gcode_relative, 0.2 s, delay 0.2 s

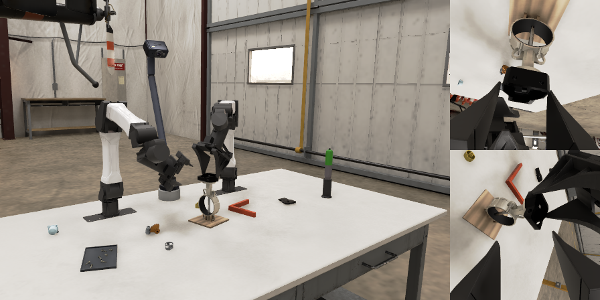R 335 -128 198, 12 85 -51, 22 48 85, 75. L 340 -13 185, 12 -53 -84, 97 24 -1, 67. Camera 1438 -815 511, -77 61 -17, 62 79 2

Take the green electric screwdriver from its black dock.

T1 G91 G1 X16.2 Y-14.9 Z-11.6 A-3.3 B-1.4 C-1.2 S75.0
T2 G91 G1 X2.0 Y0.6 Z18.1 A-1.0 B-1.0 C0.2 S67.0
